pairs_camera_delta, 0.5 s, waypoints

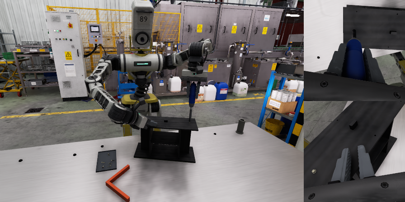R 5 109 781, 69 30 66, 60 27 -75, 14. L 193 -26 762, -1 94 33, -96 -10 26, 30. Base. Camera 570, 1 -94 -34

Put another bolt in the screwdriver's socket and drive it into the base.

R: position x=+0 y=+3 z=+1 rotation rx=-0.2 ry=-0.2 rz=+0.3 | L: position x=+0 y=+8 z=+3 rotation rx=-0.4 ry=+0.2 rz=+0.6 grip=-30 | base forward=+0 left=+0 turn_left=+0.0
